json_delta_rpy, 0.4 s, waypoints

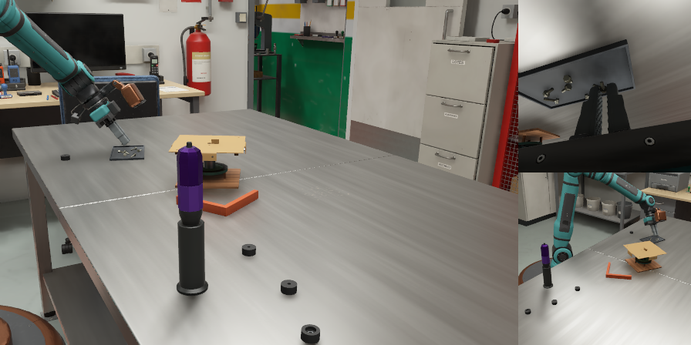R 578 385 34, 52 -24 -82, 41 91 0, 8. Base. Camera 155 -1115 398, 49 82 -29, 86 -51 2

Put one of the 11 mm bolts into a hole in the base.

{"arm": {"position": {"x": 0.7, "y": -0.3, "z": -11.0}, "rotation": {"roll": 0.0, "pitch": 0.0, "yaw": -13.4}, "grip": 0.00}}
